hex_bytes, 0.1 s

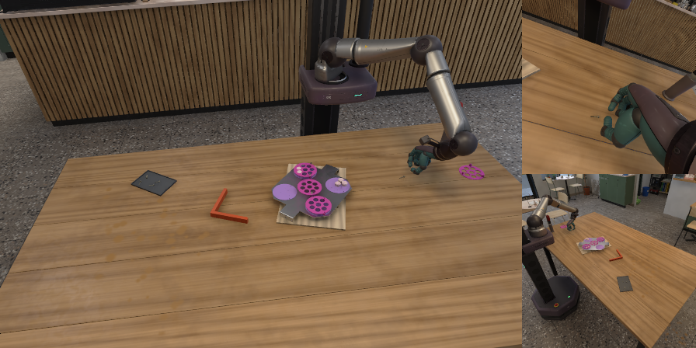R 511 840 1043, -34 94 0, 1 0 100, 3, tips 18 34 107, 18 60 108, 6 43 74, -10 40 66, -21 39 59. Base. Camera 877, -3 62 78, 100 4 0

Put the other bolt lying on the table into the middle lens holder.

80E7FF8188038027F2F79800800800800800800800800800800800800800800800800800800
